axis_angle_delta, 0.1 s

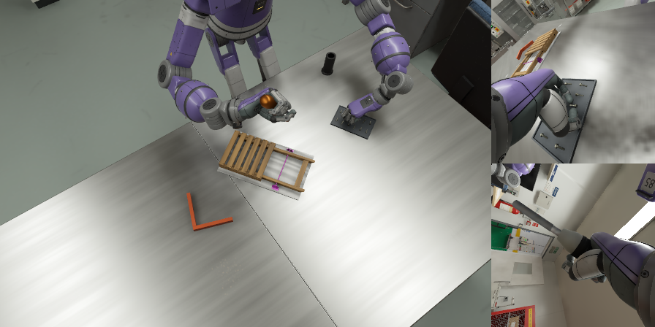R 533 -235 367, 97 25 8, -25 83 50, 0, tips 35 62 104, 20 36 70, 6 35 69, -9 32 64. L 482 131 -1, -3 1 -100, 31 95 0, 4, tips 17 -33 106, 18 -62 108, 6 -43 74, -10 -40 66. Base. Camera 899 -590 1100, -39 22 -89, 55 84 -3

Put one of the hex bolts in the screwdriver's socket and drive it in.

right position: 0.0 0.0 0.0; rotation: -0.11 0.99 0.01 0.3; thumb: -0.1 0.3 -0.1; index: 0.1 1.0 -1.3; middle: 0.0 1.1 -1.1; ring: -0.1 1.1 -1.3
left position: -0.1 0.1 -0.3; rotation: -0.92 0.39 0.00 0.7; gripper: 0.4; thumb: 0.0 -0.1 0.0; index: 0.0 0.2 0.0; middle: 0.0 0.0 0.0; ring: 0.0 0.0 0.0
